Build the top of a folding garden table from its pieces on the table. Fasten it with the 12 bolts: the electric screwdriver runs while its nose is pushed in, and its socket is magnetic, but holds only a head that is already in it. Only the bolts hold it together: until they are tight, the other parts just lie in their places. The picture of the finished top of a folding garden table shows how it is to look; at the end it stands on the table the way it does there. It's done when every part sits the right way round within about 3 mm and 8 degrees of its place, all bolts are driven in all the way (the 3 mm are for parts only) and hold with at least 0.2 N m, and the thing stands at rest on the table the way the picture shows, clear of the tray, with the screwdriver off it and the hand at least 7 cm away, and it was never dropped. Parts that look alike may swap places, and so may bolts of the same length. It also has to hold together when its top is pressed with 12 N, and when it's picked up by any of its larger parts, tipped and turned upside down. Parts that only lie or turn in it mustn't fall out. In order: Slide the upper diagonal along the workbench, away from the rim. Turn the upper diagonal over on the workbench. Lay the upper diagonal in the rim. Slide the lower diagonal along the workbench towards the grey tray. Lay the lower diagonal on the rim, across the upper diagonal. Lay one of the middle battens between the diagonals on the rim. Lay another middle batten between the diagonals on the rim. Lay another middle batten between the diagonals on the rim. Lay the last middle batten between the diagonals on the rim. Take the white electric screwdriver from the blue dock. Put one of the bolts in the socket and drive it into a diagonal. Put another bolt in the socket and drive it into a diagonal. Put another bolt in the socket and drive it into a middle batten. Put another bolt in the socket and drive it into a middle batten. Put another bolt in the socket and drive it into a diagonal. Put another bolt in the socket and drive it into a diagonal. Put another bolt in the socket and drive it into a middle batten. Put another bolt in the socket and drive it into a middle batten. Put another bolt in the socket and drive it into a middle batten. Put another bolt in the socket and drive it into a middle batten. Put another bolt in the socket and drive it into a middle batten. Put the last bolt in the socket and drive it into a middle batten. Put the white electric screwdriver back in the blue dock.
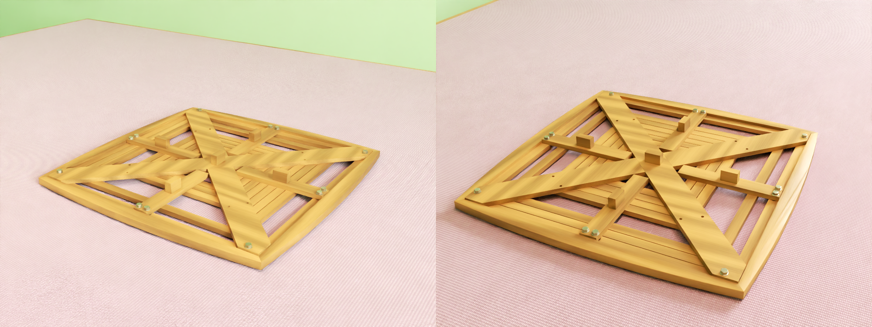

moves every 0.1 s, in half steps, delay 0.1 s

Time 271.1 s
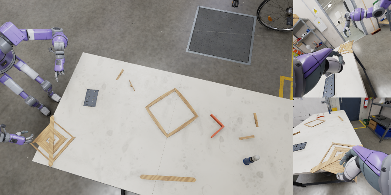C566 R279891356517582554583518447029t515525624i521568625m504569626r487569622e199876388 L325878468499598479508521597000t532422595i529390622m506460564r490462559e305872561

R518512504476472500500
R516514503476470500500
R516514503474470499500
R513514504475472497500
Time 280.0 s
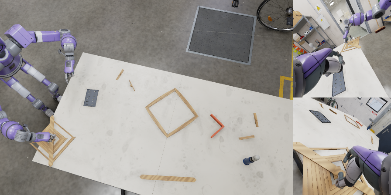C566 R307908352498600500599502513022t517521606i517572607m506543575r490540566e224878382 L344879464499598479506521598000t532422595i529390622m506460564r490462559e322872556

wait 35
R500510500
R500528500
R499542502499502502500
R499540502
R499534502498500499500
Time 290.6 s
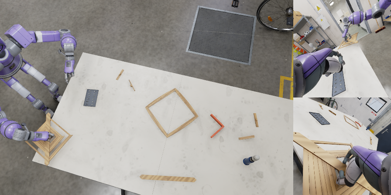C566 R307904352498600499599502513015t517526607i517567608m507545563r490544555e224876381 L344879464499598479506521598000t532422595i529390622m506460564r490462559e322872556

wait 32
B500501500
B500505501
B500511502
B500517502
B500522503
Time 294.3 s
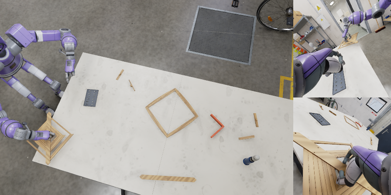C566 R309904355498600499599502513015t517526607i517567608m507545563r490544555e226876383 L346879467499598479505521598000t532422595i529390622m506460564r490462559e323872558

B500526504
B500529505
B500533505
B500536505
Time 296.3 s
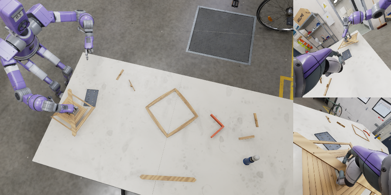C566 R345904403498600499598502518015t517526607i518567607m507545563r490544555e261876428 L376879517500598479500521598000t532422595i529390622m506460564r490462559e348872607

B499515501
B498519501
B498522501
B497525501
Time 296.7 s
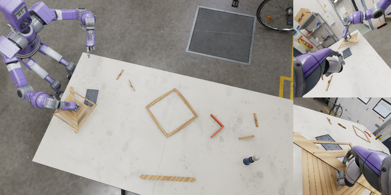C566 R349904410498600499598502518015t517526607i518567607m507545563r490544555e265876434 L379879524500598479500521598000t532422595i529390622m506460564r490462559e352872614

B497528502
B497531502
B497533502
B497535502
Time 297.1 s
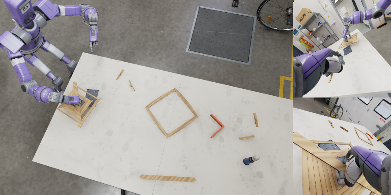C566 R354904420498600499598502519015t517526607i518567607m507545563r490544555e269876443 L384879534501598479499521598000t532422595i529390622m506460564r490462559e355872623

B496537502
B496538502
B496539502
B496540503
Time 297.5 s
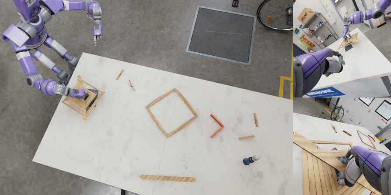C566 R363904437498600499598502520015t517526607i518567607m507545563r490544555e278876460 L392879551501598479499521598000t532422595i529390622m506460564r490462559e363872641

B496540503
B496541502
B496541502
B496540502
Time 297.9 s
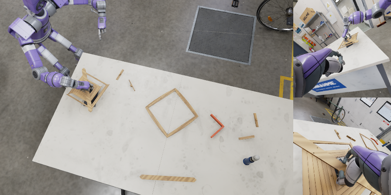C566 R371904453498600499598502520015t517526607i518567607m507545563r490544555e286876476 L400879567501598479498521598000t532422595i529390622m506460564r490462559e370872657

B496538503
Rt501508497 B496538502
B497536502
B497534502
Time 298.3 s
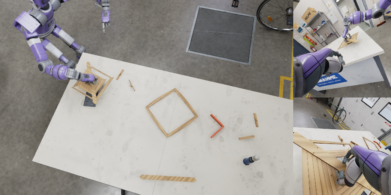C566 R378904466498600499598502521015t517526607i518567607m507545563r490544555e292876487 L406879581501598479497521598000t532422595i529390622m506460564r490462559e375872668

B497531502
B497529502
B497526502
B498523501
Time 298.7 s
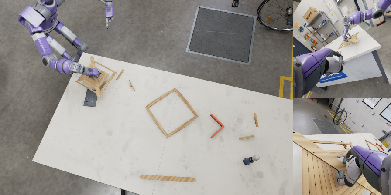C566 R384904478498600499598502521015t517526607i518567607m507545563r490544555e298876499 L411879593501598479497521598000t532422595i529390622m506460564r490462559e380872681

B498520501
B498516501
B499512501
B499509500
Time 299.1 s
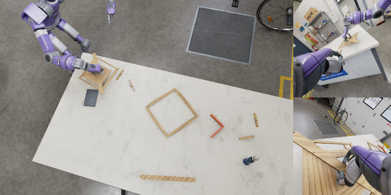C566 R388904487498600499598502522015t517526607i518567607m507545563r490544555e303876508 L415879601501598479497521598000t532422595i529390622m506460564r490462559e384872691

B500505500
B500503500
B503504499
B507508496
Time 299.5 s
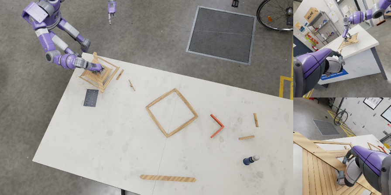C566 R389904488498600499598502522015t517526607i518567607m507545563r490544555e304876509 L416878602501598479497521598000t532422595i529390622m506460564r490462559e385872692

B512513494
B516518492
B520523490
B523527487
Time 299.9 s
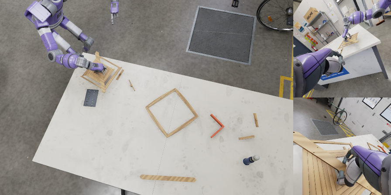C566 R394904488498600499598502520015t517526607i518567607m507545563r490544555e308876511 L422878602501598479498521598000t532422595i529390622m506460564r490462559e392872692

B526530486
B528532485
B531535483
B532536482
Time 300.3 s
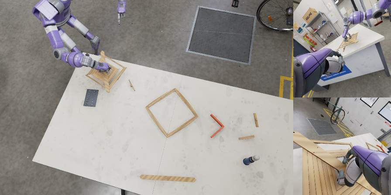C566 R406904489498600499599502515015t517526607i518567607m507545563r490544555e322876516 L440879602500598479503521598000t532422595i529390622m506460564r490462559e415872693

B533537482
B534538482
B534539482
B533538483
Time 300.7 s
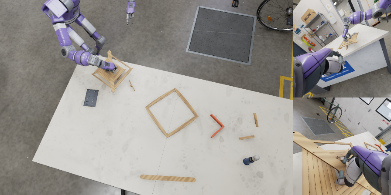C566 R418904489498600499599502510015t517526607i518567607m507545563r490544555e336876521 L459879600499598479508521597000t532422595i529390622m506460564r490462559e439872693

B532536483
B531534484
B528531485
B524528487
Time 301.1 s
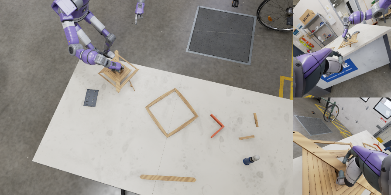C566 R431904489497600499600503505015t517526607i518567607m507545563r490544555e350876524 L476879598497598479513521597000t532422595i529390622m506460564r490462559e460872691

B521524489
B517520491
B514515493
B509511494
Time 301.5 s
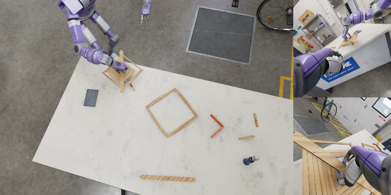C566 R438904489497600499600503502015t517526607i518567607m507545563r490544555e358876526 L486879596497598479516521597000t532422595i529390622m506460564r490462559e473872690

B505506497
B503503499
B506502499
B513505497
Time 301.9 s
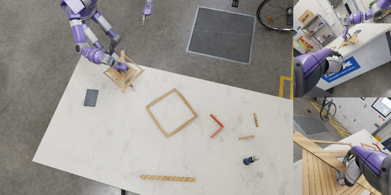C566 R439903488498600499600502502015t517526607i518567607m507545563r490544555e360876526 L488878595497598479516521596000t532422595i529390622m506460564r490462559e476872689

B521508495
B529511494
B536514493
B542516492
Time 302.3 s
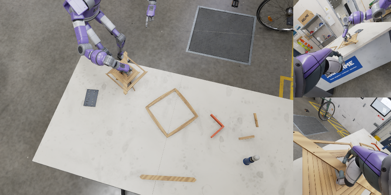C566 R446903484498600499600502500015t517526607i518567607m507545563r490544555e366876524 L496878590497598479517521596000t532422595i529390622m506460564r490462559e483872685

Ri500493497 B547518490
B553520489
B557522488
B561524488
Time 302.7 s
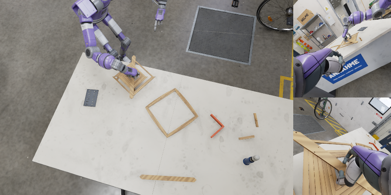C566 R464904472498600499600502497015t518526607i517567607m507545563r490544555e387876514 L518878577496598479521521596000t532422595i529390622m506460564r490462559e510872671

B563524487
B566525486
B568526486
B569526486
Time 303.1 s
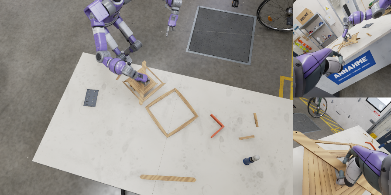C566 R485904458498600500600502493015t518526607i517567607m507545563r490544555e409876503 L543879560495598480524521595000t532422595i529390622m506460564r490462559e539872655

B571527485
B570526485
B569526486
B566525487
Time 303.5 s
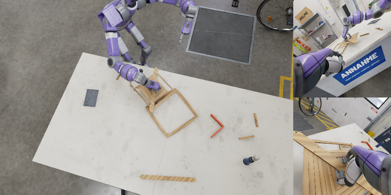C566 R506904442497600500599502489015t518526607i517567607m507545563r490544555e432876489 L568879541494598480528521594000t532422595i529390622m506460564r490462559e568872636

B564525487
B560523488
B555521489
B551519489
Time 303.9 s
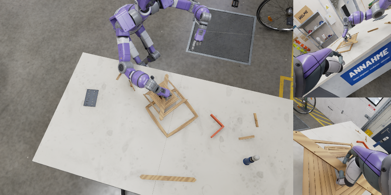C566 R524904427497600500599502485015t518526607i517567607m507545563r490544555e452876477 L590879524493598480532521592000t532422595i529390622m506460564r490462559e593872619

B544517490
R497498501 B539515492
B533513493
B527510495
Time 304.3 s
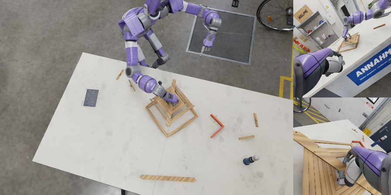C566 R536904416497600500599503483015t518526607i517567607m507545563r490544555e465876469 L604879512493598480534521592000t532422595i529390622m506460564r490462559e609872607

B519507496
B511504498
hold
Rt500508497
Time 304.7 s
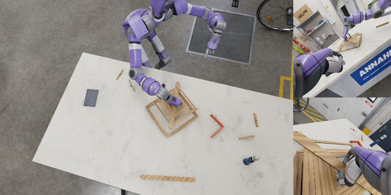C566 R539904413497600500598503482015t518526607i517567607m507545563r490544555e469876466 L609879508493598480535521591000t532422595i529390622m506460564r490462559e614872603

hold
hold
hold
hold
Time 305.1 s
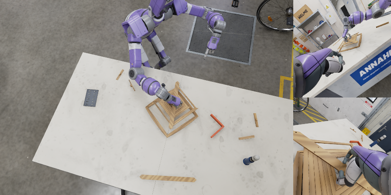C566 R539904413497600500598502482015t517526607i517567607m507545563r490544555e469876466 L608879508493598480535521591000t532422595i529390622m506460564r490462559e614872603

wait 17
Rt499508497
hold
hold
hold
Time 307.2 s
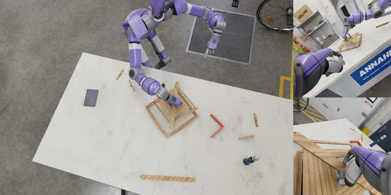C566 R539904413497600500598502482015t516526607i517567608m507545563r490544555e469876466 L608879508493598480535521591000t532422595i529390622m506460564r490462559e614872603

Rt501508497
hold
hold
hold
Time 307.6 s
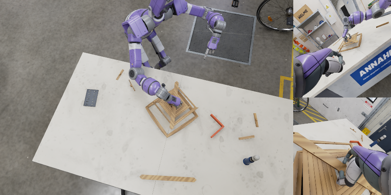C566 R539904413497600500598502482015t517526607i517567608m507545563r490544555e469876466 L608879508493598480535521591000t532422595i529390622m506460564r490462559e614872603

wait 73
R500500500500502500500
R499498497500510500500
R498498495500520500500
R496496494500530500500
